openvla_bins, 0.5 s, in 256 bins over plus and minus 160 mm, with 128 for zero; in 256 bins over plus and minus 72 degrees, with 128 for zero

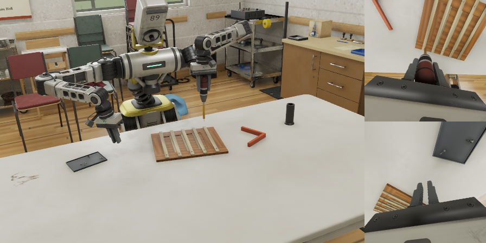R -280 78 1511, 25 86 45, -86 -2 51, 13. L 99 -153 1647, 3 92 38, -98 11 -18, 36. Base. Camera 734, -5 -92 -39

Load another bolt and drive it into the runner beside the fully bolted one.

73 147 120 133 193 178 29 130 146 139 129 134 129 0 128 128 128
